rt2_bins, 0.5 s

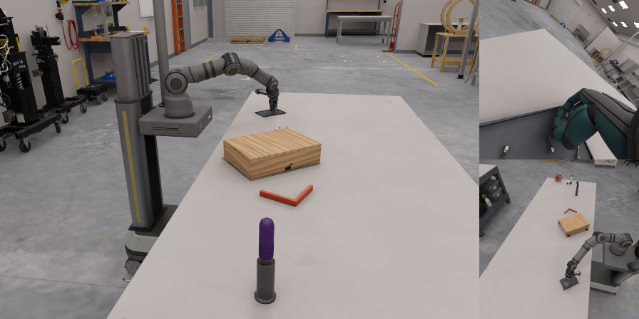R 466 426 2, -8 2 -100, 27 96 0, 0, tips 15 34 90, 16 46 91, 6 38 54. Base. Camera 664 -1666 607, -17 90 -40, 98 18 -1

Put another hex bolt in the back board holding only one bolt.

0 127 128 141 128 128 128 253 128 128 128 128 128 128 128 128 128 128 128 128
